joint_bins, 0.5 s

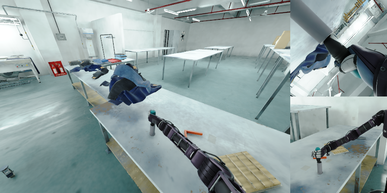R joints 50 20 -55 59 -5 4 -38, 727 -61 167, 100 -9 -3, 8 99 -7, 0, tips 14 38 101, 17 44 103, 4 39 101, -9 40 100, -23 53 92. Torso joints 666. Base. Head 0 30. Camera 141 -2 653, 87 0 -50, 0 -100 0

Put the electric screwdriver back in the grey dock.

126 131 128 136 128 124 129 0 128 128 128 128 128 128 128 128 128 128 128 128 128 128 128 128 128 128 128 128 128
